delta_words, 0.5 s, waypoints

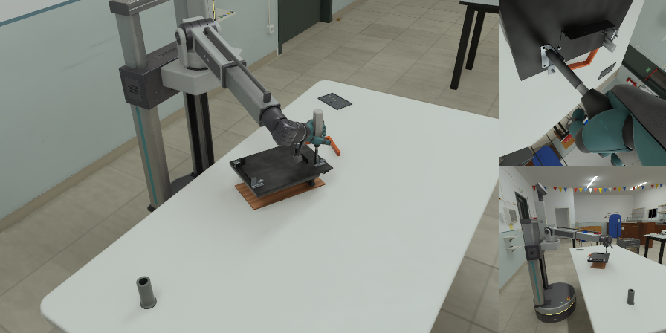R 255 892 1451, 98 17 10, -17 42 89, 0, tips 36 65 102, 19 31 73, 6 29 74, -8 26 70, -20 27 69. Base. Camera 1103, -3 57 82, 100 4 0

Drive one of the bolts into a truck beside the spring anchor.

R right 1 up 1 tipaway 0t497506497i500499489m500501498r500503483l503500482 B500500500
